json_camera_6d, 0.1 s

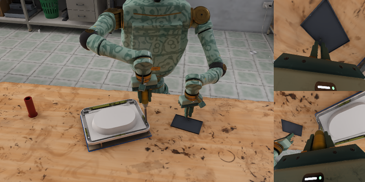R 37 38 1179, 6 78 62, -99 13 -7, 33. L 268 124 1338, 0 79 61, -97 14 -19, 11. Base. Camera 937, 0 -80 -60
{"right": {"position": [0.037, 0.038, 1.179], "rotation": [0.135, 0.607, -0.783, -0.989, 0.131, -0.069], "gripper": 0.033}, "left": {"position": [0.268, 0.124, 1.338], "rotation": [0.235, 0.590, -0.772, -0.972, 0.141, -0.188], "gripper": 0.011}, "base": [0.000, 0.000, 0.000]}

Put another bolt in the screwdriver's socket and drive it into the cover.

{"right": {"position": [0.043, 0.036, 1.180], "rotation": [0.136, 0.600, -0.788, -0.990, 0.104, -0.092], "gripper": 0.000}, "left": {"position": [0.268, 0.123, 1.338], "rotation": [0.235, 0.590, -0.772, -0.972, 0.141, -0.188], "gripper": 0.011}, "base": [0.000, 0.000, 0.000]}
